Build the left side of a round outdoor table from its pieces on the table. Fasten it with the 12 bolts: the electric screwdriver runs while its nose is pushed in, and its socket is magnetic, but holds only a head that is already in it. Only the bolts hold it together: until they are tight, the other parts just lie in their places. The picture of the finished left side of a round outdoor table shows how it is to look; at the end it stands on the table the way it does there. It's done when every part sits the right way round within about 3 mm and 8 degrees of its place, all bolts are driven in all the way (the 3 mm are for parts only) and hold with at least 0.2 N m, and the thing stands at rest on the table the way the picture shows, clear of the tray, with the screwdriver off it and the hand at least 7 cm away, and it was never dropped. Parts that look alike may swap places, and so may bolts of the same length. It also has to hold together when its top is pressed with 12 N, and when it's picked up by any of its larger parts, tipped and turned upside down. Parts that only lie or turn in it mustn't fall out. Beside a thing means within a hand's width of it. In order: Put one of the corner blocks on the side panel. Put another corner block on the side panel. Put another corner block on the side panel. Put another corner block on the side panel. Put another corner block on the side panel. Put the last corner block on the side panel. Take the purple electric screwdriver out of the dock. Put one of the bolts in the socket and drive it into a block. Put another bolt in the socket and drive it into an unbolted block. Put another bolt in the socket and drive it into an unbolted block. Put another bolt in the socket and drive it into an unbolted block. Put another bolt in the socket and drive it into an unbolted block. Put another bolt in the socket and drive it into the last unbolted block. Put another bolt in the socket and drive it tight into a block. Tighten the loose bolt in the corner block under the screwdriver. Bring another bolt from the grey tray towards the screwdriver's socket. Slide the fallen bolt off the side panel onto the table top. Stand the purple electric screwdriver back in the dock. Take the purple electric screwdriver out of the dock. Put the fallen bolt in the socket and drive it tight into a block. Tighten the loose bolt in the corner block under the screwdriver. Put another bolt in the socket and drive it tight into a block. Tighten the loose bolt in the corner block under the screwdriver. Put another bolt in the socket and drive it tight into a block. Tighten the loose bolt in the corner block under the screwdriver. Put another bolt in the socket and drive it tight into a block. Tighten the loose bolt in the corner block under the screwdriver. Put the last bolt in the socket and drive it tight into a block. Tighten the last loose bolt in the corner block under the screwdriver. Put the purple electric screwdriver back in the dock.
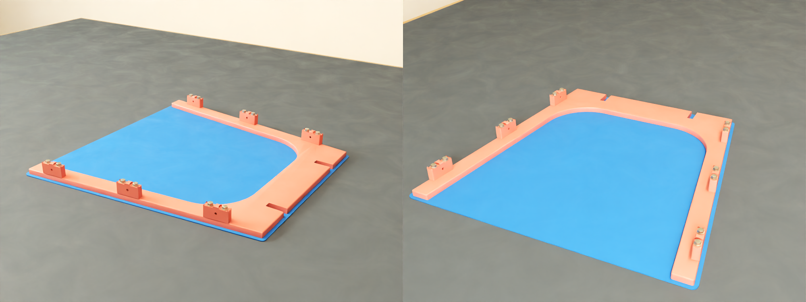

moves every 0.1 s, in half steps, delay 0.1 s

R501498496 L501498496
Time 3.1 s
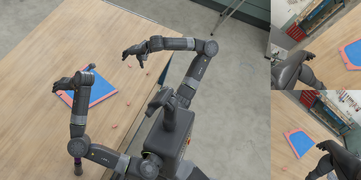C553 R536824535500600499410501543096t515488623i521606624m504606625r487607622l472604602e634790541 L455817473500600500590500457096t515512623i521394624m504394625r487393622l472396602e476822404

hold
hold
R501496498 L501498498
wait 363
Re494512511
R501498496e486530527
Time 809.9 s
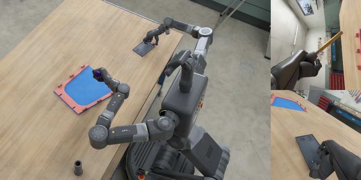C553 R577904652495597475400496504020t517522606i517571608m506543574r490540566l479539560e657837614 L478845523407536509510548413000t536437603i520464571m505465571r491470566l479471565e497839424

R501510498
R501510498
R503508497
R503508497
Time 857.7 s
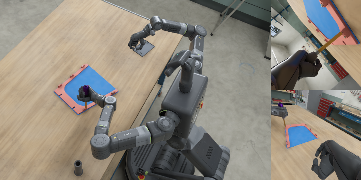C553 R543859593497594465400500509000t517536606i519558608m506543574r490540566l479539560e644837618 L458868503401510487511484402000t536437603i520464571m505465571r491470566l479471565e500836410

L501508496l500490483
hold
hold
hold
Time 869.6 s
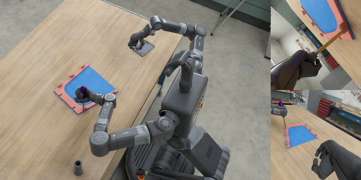C553 R543859593497594465400500509000t517536606i519558608m506543574r490540566l479539560e644836618 L455868498405510470528484405000t536437603i520465570m505465571r491470566l479471565e499837414

L503506497500500500500
L503508497499500502500
L503514497
L501514496499500502500e498502506
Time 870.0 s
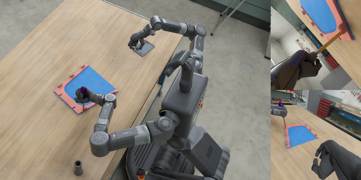C553 R543859593497594465400500509000t517536606i519558608m506543574r490540566l479539560e644836618 L456868497405510470528484405000t536437603i520464570m505465571r491470566l479471565e499838414

hold
L501504498
L501498498498500499500
L501494498l499490484
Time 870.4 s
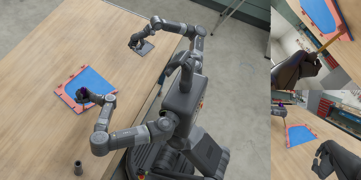C553 R543859593497594465400500509000t517536606i519558608m506543574r490540566l479539560e643837618 L455869497405510470528484405000t536437603i520464570m505465571r491470566l479471565e499838414

L501496498500500500500
L503504497
L503512497499500504500r499487487
L503516497
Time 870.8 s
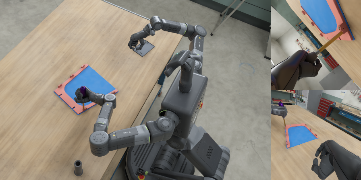C553 R543859593497594465400500509000t517536606i519558608m506543574r490540566l479539560e643837618 L455868497405511470528484405000t536437603i520464570m505465571r491470566l478471565e499837414

hold
L501506498
L501498498498502499500
L501494498i502491487
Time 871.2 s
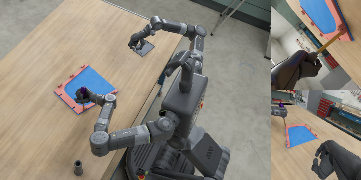C553 R543859593497594465400500509000t517536606i519558608m506543574r490540566l479539560e643837618 L455869497405510470529484406000t536437603i519465570m505465571r491470566l478471565e499838415

hold
L503504497l500490483
L504512495500500503500
L504514495499500504500
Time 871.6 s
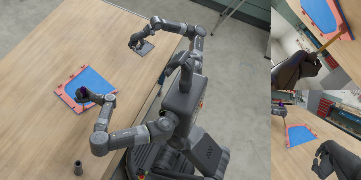C553 R543859593497594465400500509000t517536606i519558608m506543574r490540566l479539560e643837618 L455868497405510470528484405000t536437603i520464570m505465571r491470566l478471565e499837414

L503512497
L501504498497500500500
L498496499498502499500
L498494499
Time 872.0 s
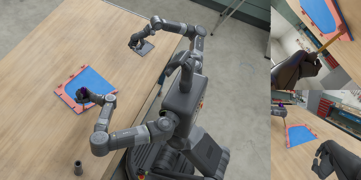C553 R543859593497594465400500509000t517536606i519558608m506543574r490540566l479539560e643837618 L456869497405510470528484405000t536437603i520464570m505465571r491470566l478471565e499838415

L501496498500500500500i501491487l501489483
L503504497
L503512497499500504500
L504516495
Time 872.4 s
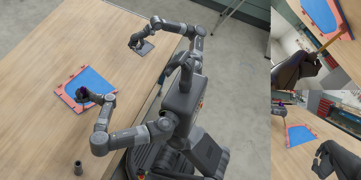C553 R543859593497594465400500509000t517536606i519558608m506543574r490540566l479539560e643837618 L455868497405510470528484405000t536437603i520464570m505465571r491470566l479471565e499838414

L503512497l500490483
L501504498
L500496500498502499500
L500494500e499490502
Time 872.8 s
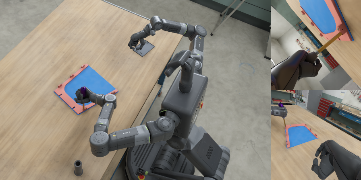C553 R543859593497594465400500509000t517536606i519558608m506543574r490540566l479539560e643837618 L456869497405510470528484405000t536437603i520464570m505465571r491470566l479471565e499838414

L501496498500500500500
L501504498l499490483
L503512497499500504500
L503516497
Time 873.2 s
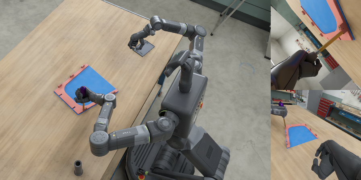C553 R543859593497594465400500509000t517536606i519558608m506543574r490540566l479539560e643837618 L455868497405511470528484405000t536437603i520464570m505465571r491470566l479471565e499837414

hold
L501506496499498502500i501491488m500490484r498487488
L501502496499496502500
L501498496500494500500
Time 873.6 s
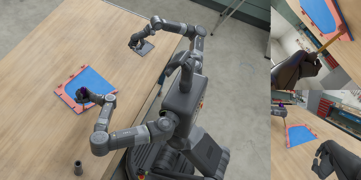C553 R543859593497594465400500509000t517536606i519558608m506543574r490540566l479539560e643837618 L455869497405510470529484406000t536437603i520465570m505465571r491470566l478471565e499838415

L501496496498494499500
L503494497500496500500
L503492500l500490483
L503492500
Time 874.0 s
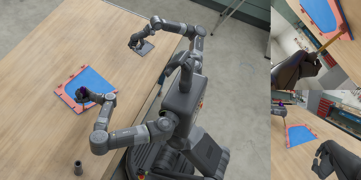C553 R543859593497594465400500509000t517536606i519558608m506543574r490540566l479539560e643837618 L455868497407511466532484407000t536437603i520464571m505465571r491470566l478471565e498837416

L501488498500500500500
L501486498
hold
L503494497r499487487
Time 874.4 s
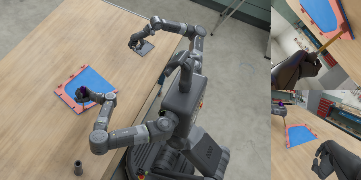C553 R543859593497594465400500509000t517536606i519558608m506543574r490540566l479539560e644837618 L455867497406510466532483407000t536437603i520464571m505465571r491470566l478471565e498837416

hold
hold
hold
Li502491487
hold
hold
Lm501491483l501489483
hold
hold
hold
Ll500490483
hold
Li501491487l499490483
Lr498487487
hold
Lm500491483
hold
hold
hold
Lr498487486
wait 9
Lr499487487
hold
hold
hold
hold
Lm500491483
hold
hold
hold
hold
hold
hold
Lr498487487
hold
hold
hold
hold
hold
hold
hold
Ll500490482
hold
hold
hold
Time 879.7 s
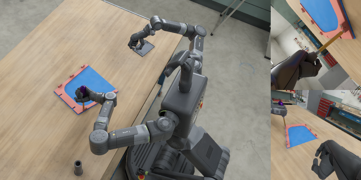C553 R543859593497594465400500509000t517536606i519558608m506543574r490540566l479539560e644837618 L456866497407510466532483407000t536437603i520464570m505465571r491470566l479471565e498837416

hold
hold
hold
Li501492487r499487487
hold
hold
hold
hold
hold
hold
Ll500490483
hold
hold
hold
hold
hold
hold
Lr498487487
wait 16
Lr499487488
hold
hold
hold
hold
Lr498487487
hold
hold
hold
hold
hold
hold
hold
hold
hold
Lm500491482
hold
hold
hold
hold
hold
hold
hold
hold
Lr499487487
hold
hold
hold
hold
hold
Rt500499501i499502502 Lm501491483
Rt501492509i498511511
Rt500476518i496529518
Rt499461517i496540514 Ll500489483
Rt499464509i499535504
Rt498474499i501517498
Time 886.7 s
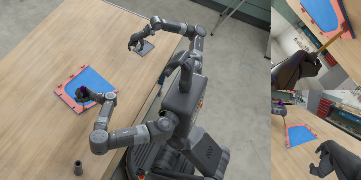C553 R543859593497594465400500509036t518514624i514586626m506543574r490540566l479539560e644837618 L456866497407510466532483407000t536437603i520464570m506465571r491470566l479471565e498837416

Ri501507498 Lm500491483
hold
hold
hold
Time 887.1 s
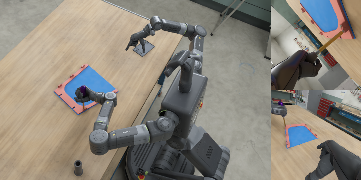C553 R543859593497594465400500509070t516489623i515604624m506543574r490540566l479539560e644837618 L456866497407510466532483407000t536437603i520464570m506465571r491470566l479471565e498837416

Lr498487486
R501498498t499508502i500498501
R503504505502496501500t499514502i500493502 L501486498
R509512515504490501500t500517502i500489502 L501474498
R514526530509480502500t500513500i500488501 L501466498r498487487
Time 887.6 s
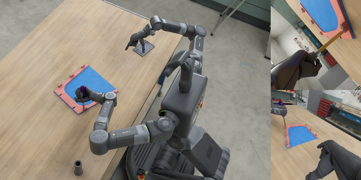C553 R543859593497594465400500509067t515491624i515605624m506543574r490540566l479539560e644837618 L456866497407510466532483407000t536437603i520464570m506465571r491470566l479471565e498837416

R519538544512472504500t500510500i500488500 L501466498
R523552557513464506500t500511500i500490500 L501470498
R528562567518458507500t500514500i500490500 L501478498
R533568571521454506500t500513500i500489500 L501488498e502488501
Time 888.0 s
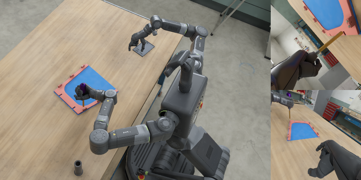C553 R546867602500596472400498491041t515510625i515588626m506543574r490540566l479539560e647837617 L455860497406510466532484407000t536437603i520464570m506465571r491470566l479471565e498834415

R533566571521452506500t500510500i500490500 L501490498
R532564572521452506500t500508500i500489500
R528564570518452507500t500509500i500487500 L503498497l499490483
R527558566518456507500t500510500i500487500
